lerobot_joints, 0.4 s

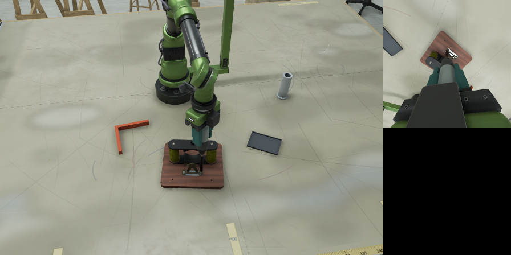R joints 0 24 6 85 -27 84 -58, 452 33 953, 0 0 -100, 64 -77 0, 35. Camera 1078 -95 1652, -69 11 -72, 15 99 0
{"j1.pos": 0.2, "j2.pos": 24.4, "j3.pos": 5.9, "j4.pos": 85.1, "j5.pos": -27.0, "j6.pos": 84.2, "j7.pos": -58.1, "grip.pos": 37}

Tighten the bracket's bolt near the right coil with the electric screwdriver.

{"j1.pos": 0.3, "j2.pos": 24.3, "j3.pos": 5.9, "j4.pos": 85.5, "j5.pos": -26.8, "j6.pos": 83.7, "j7.pos": -58.0, "grip.pos": 26}
